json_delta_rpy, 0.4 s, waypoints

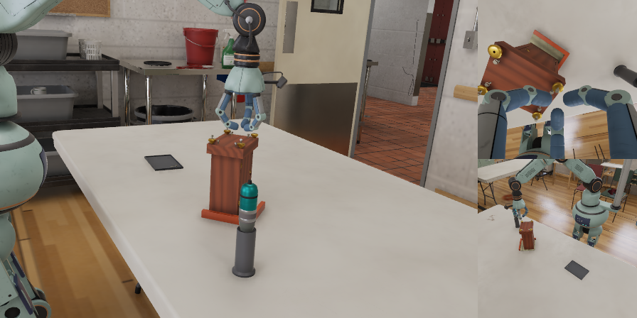R 511 -307 239, 0 1 -100, -73 -69 0, 17, tips 0 -16 132, 14 9 132, -15 8 133. Base. Camera -50 -1214 494, 50 81 -29, 86 -51 6

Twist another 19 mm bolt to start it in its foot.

{"arm": {"position": {"x": 0.5, "y": 0.3, "z": 0.0}, "rotation": {"roll": 0.0, "pitch": -0.1, "yaw": 39.0}, "thumb": {"thumb_x": 0.0, "thumb_y": -0.1, "thumb_z": 0.0}, "index": {"index_x": 0.2, "index_y": 0.0, "index_z": 0.0}, "middle": {"middle_x": 0.6, "middle_y": 0.0, "middle_z": -0.1}}, "base": {"forward": 0.0, "left": 0.1, "turn_left": 0.0}}
